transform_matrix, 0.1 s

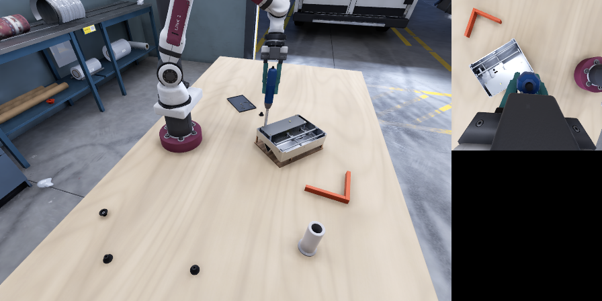R 327 85 231, 7 -35 -93, -98 -18 -1, 29. Camera 400 -648 591, -23 71 -66, 95 30 0
matrix: 0.170 -0.983 0.070 0.327 -0.919 -0.184 -0.349 0.085 0.356 -0.006 -0.935 0.231; gripper: 0.029

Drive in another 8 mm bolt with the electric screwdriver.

matrix: 0.170 -0.983 0.071 0.327 -0.919 -0.184 -0.349 0.085 0.356 -0.006 -0.934 0.230; gripper: 0.000
